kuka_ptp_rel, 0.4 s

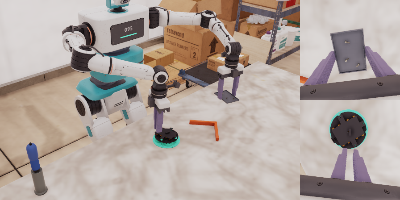R joints 96 27 -109 88 -83 74 -9, 501 -129 86, -1 0 -100, 93 -38 -1, 16. L joints 88 55 -99 84 90 -79 11, 513 358 72, 1 0 -100, 31 95 0, 78. Torso joints 334. Base. Camera 1320 -933 911, -63 58 -51, 67 74 1

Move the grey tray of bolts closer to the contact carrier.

R: PTP_REL {A1 -0.12, A2 -0.13, A3 -0.57, A4 -0.01, A5 -0.09, A6 -0.65, A7 0.08}
L: PTP_REL {A1 1.35, A2 -8.07, A3 -3.26, A4 1.62, A5 0.64, A6 2.09, A7 9.57}
L: GRIP(71.7)
SET_torso({t1 4.3})
